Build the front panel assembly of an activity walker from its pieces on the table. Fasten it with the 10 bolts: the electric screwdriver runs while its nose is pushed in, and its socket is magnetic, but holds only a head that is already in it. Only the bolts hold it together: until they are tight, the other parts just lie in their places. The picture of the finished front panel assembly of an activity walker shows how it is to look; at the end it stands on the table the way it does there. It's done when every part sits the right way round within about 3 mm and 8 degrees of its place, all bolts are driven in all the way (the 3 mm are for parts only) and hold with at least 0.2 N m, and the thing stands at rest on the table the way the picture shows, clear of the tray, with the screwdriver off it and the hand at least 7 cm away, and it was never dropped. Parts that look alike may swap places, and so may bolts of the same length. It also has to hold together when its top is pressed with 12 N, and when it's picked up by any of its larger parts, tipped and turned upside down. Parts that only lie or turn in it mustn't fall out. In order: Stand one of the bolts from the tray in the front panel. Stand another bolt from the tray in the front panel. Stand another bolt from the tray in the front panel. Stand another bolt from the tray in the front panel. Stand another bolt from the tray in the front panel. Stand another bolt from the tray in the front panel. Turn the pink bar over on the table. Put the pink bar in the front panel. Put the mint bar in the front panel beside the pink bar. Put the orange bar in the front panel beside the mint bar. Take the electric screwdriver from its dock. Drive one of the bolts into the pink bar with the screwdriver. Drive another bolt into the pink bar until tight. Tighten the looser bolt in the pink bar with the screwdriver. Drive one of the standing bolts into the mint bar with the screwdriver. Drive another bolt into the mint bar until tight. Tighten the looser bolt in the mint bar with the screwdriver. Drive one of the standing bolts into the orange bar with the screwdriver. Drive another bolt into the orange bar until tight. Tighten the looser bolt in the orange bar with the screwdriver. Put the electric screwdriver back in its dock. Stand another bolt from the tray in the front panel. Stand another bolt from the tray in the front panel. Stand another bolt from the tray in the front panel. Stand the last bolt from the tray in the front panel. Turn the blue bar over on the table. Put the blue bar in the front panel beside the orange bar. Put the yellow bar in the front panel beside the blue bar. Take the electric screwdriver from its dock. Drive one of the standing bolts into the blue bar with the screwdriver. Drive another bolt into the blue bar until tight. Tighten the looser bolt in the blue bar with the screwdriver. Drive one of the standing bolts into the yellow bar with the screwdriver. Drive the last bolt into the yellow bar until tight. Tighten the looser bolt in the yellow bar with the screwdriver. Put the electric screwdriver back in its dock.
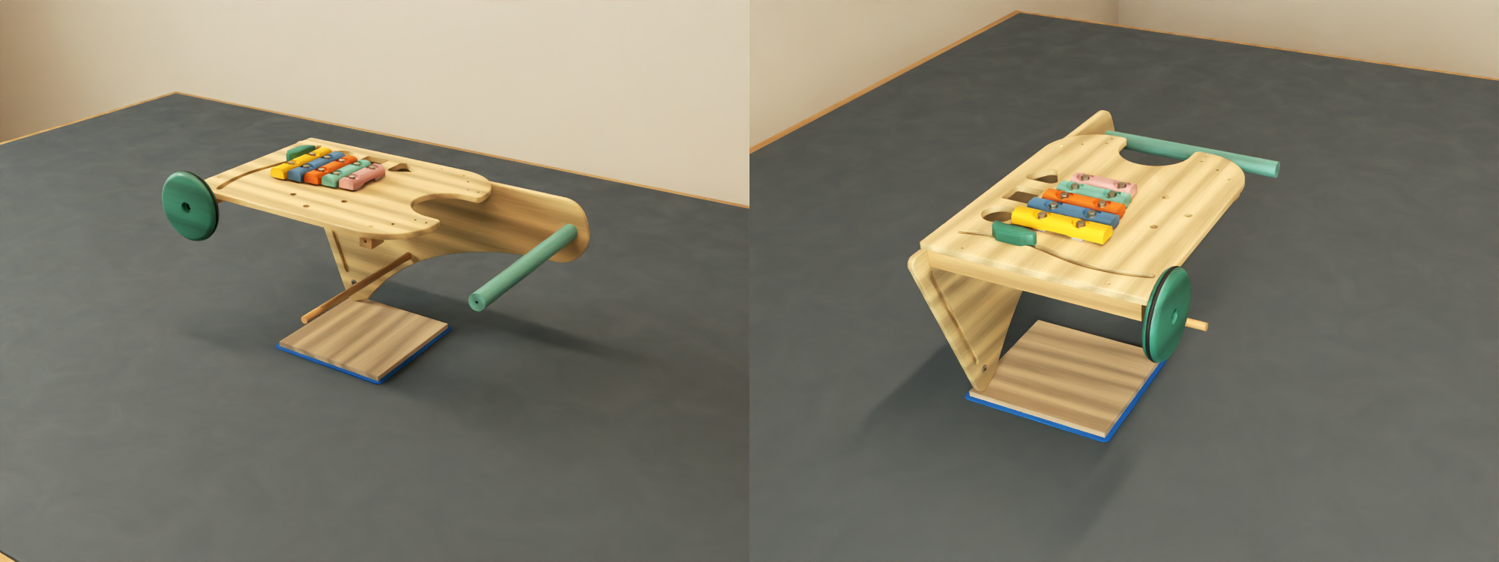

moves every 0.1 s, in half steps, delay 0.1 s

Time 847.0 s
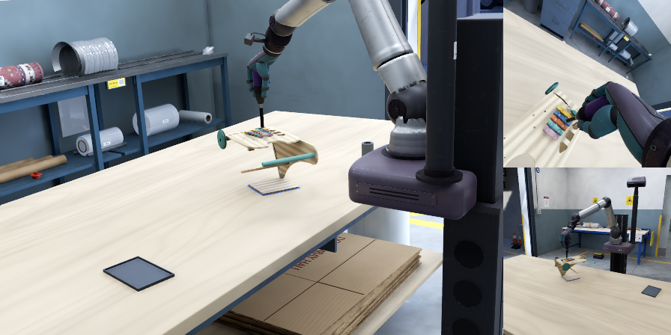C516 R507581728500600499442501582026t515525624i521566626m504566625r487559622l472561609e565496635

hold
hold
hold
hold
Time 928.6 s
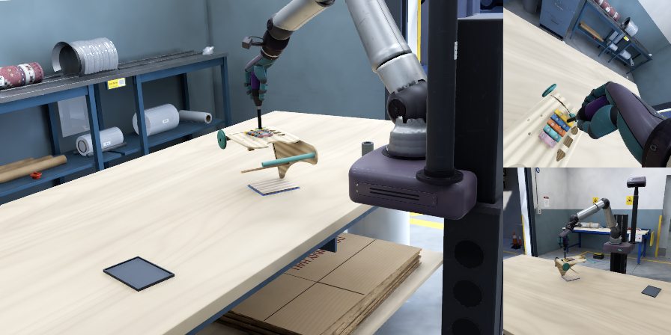C516 R505584731499600499442500582026t515525624i522565625m504566625r487559622l472561609e563499639

hold
hold
R503506498
hold
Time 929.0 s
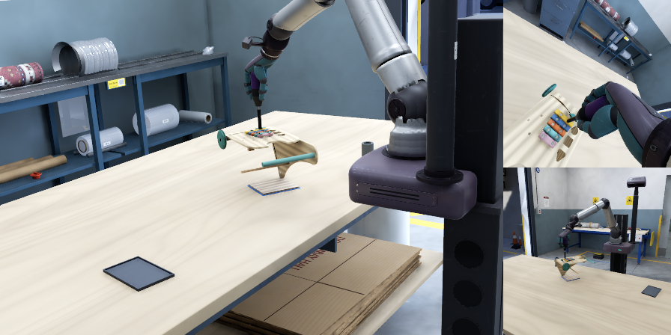C516 R505584731499600499442501582026t515525624i522565625m504566625r487559622l472561609e563499639

hold
hold
R502506499
hold
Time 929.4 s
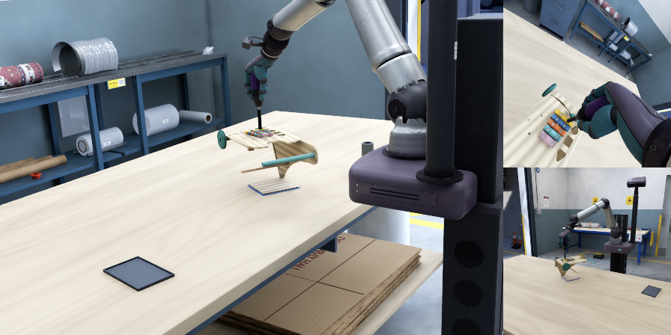C516 R505584731499600499442500582026t515525624i522565625m504566625r487559622l472561609e563499639

hold
hold
R502506499
hold
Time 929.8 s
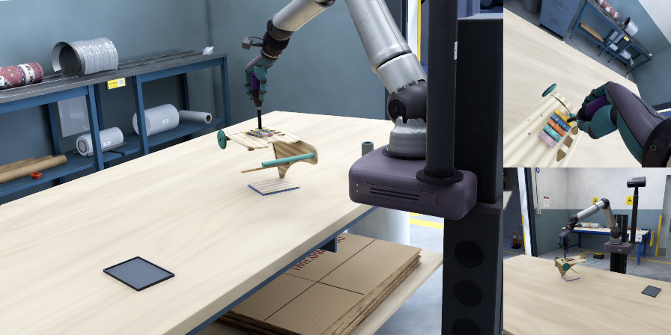C516 R505584731499600499442500582026t515525624i522565625m504566625r487559622l472561609e563499639

hold
hold
R503506498
hold
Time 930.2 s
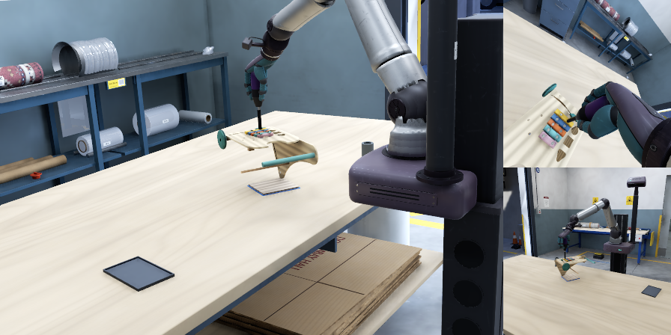C516 R505584731499600499442501582026t515525624i522565625m504566625r487559622l472561609e563499639

hold
R502506499
hold
hold
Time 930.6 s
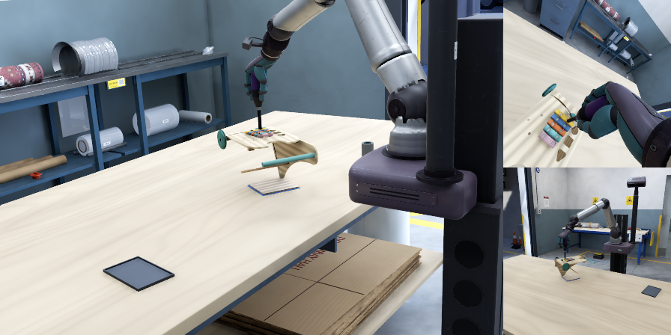C516 R505584731499600499442500582026t515525624i522565625m504566625r487559622l472561609e563499639

hold
R502506499
hold
Ri498479492
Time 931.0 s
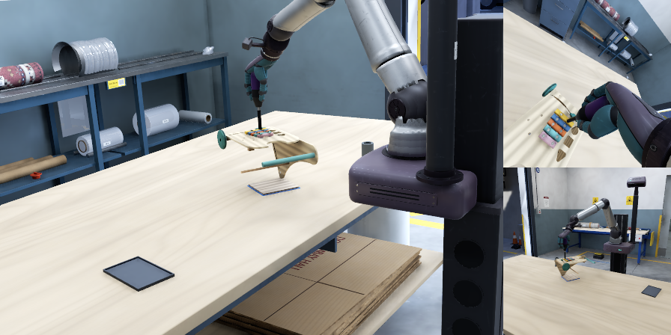C516 R505584731499600499442500582026t515525624i522565625m504566625r487559622l472561609e563499639

Rt505536485
hold
hold
hold
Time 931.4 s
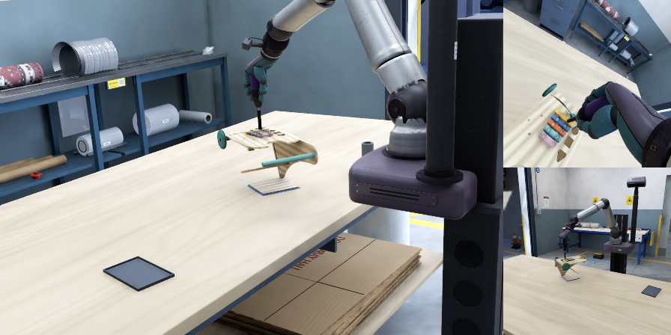C516 R505584731499600499442501582026t516525624i520565625m504565625r487559622l472561609e563499639

hold
Rt503536486
Rt510537486i499480493
Rt516537486i499482493m500487495
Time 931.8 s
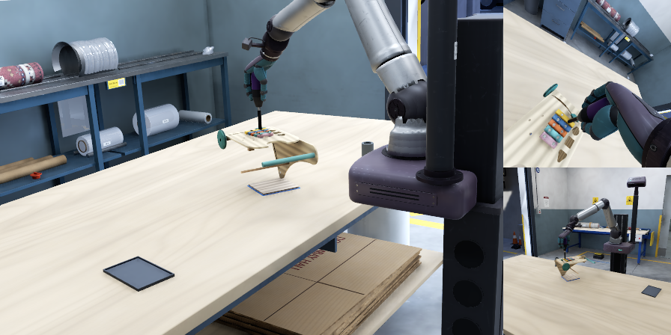C516 R504584731499600499441501581025t505525623i521562625m505567626r487559622l472561609e563499639

Rt519538486
Rt512538485
Rt506537485i498479492m501489496
hold
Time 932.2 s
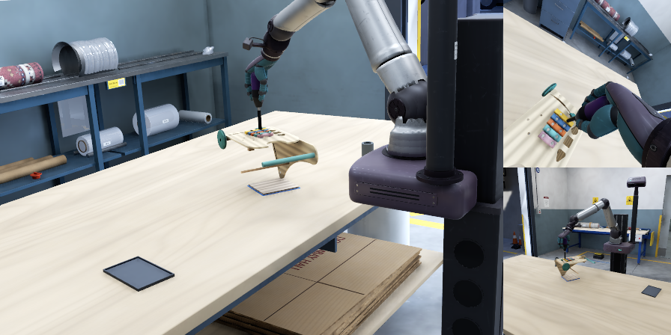C516 R505584731499600499442500582026t518525624i521565625m504565625r487559622l472561609e563499639

Rt503536485
Rt502536485m501490496
hold
R502498496
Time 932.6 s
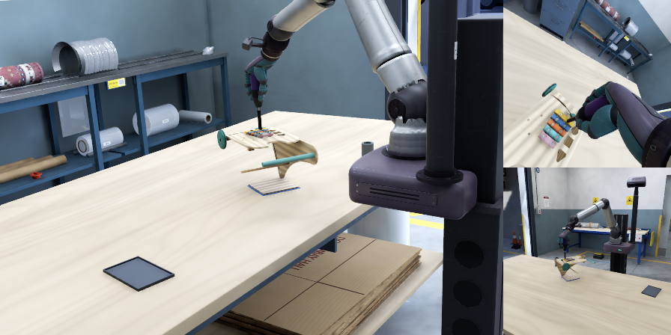C516 R505584731499600499442500582026t518525624i519566625m504565625r487559622l472561609e563499639

R502494496t501536485
R502492496
R502492499
R502492499501494502500
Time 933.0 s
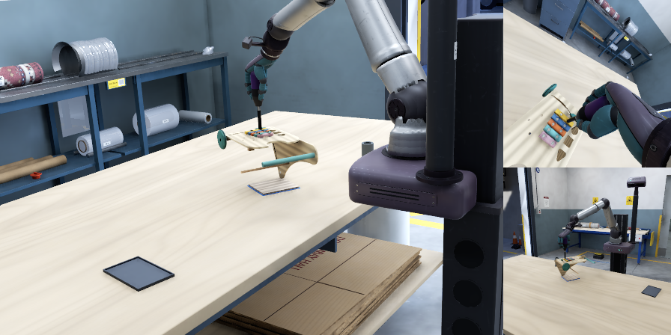C516 R505584731499600499442501582026t517525624i519566625m504565625r487559622l472561609e563499639

R502492499501488502500
R503492498501486502500
R503492501500494500500t501536485
R503492501500510500500t501536486
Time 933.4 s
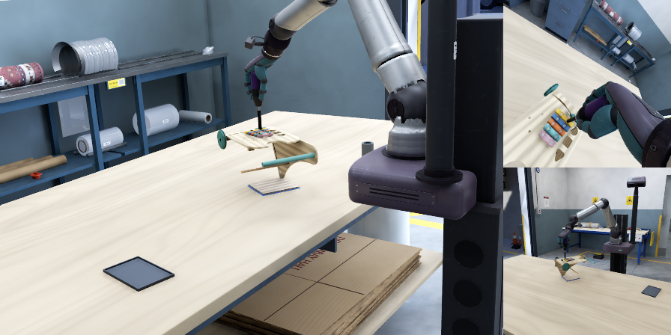C516 R505584731499600499437500578026t517525624i519566625m504565625r487559622l472561609e565498640

R500492500500520500500
R502492499500514500500t501536486
R502494499500504500500
R504496499500498500500
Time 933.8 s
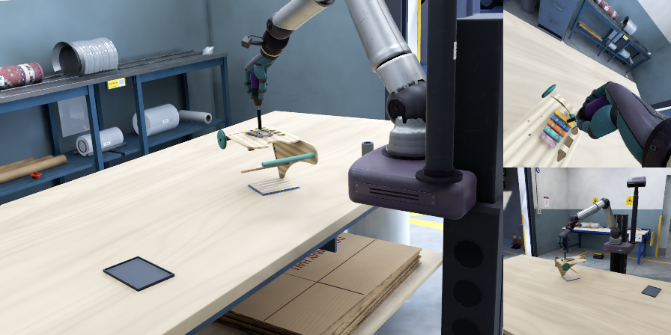C516 R505583731499600499443500582026t516525624i519566625m504566625r487559622l472561609e563498638

Rt501536485
hold
hold
Rt502536486
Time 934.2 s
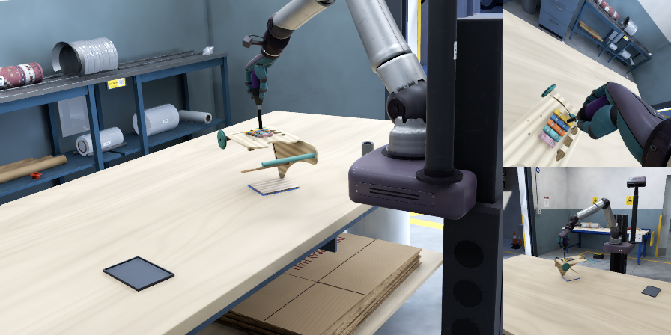C516 R505583731499600499443500582026t515525624i519566625m504566625r487559622l472561609e564498638

hold
hold
R495490496
R485478491
R474474486
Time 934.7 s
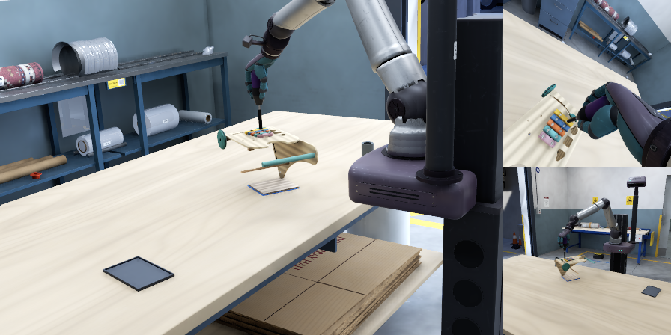C516 R505583731499600499443500582026t514525624i519566625m504566625r487559622l472561609e564498638

R466480482499500498500
R467492483
R478496488
R490498492
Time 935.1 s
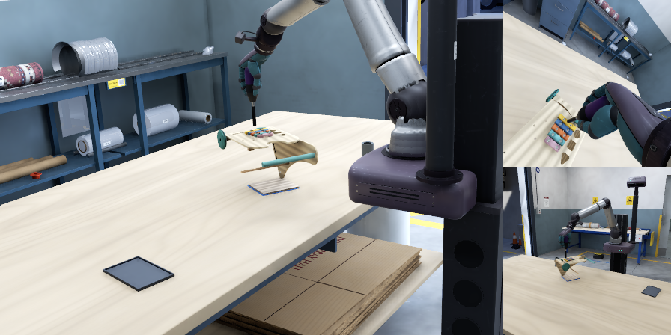C516 R499580729499600498443501582026t514525624i519566625m504566625r487559622l472561609e561498637

hold
hold
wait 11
R500500500
R497504499
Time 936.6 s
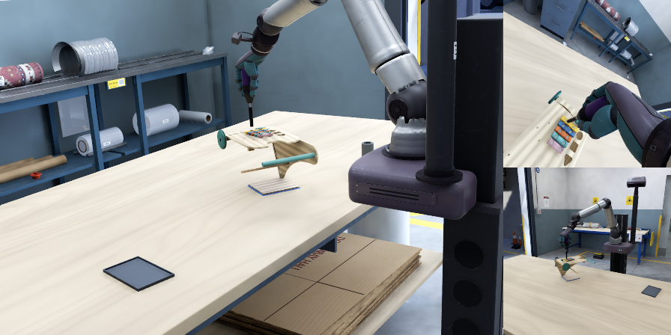C516 R498580728500600498443501582026t514525624i519566625m504566625r487559622l472561609e560499636

R497508499
R499508498
R502508499
R502506499
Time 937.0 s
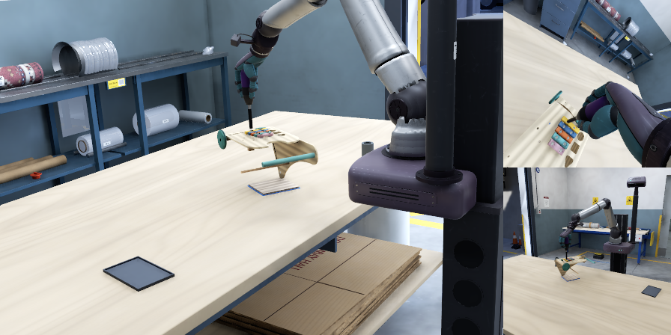C516 R497582728500600498443501582026t514525624i519566625m504566625r487559622l472561609e560499637

R502504499
R500502500
R500502500i501479493
R500504500
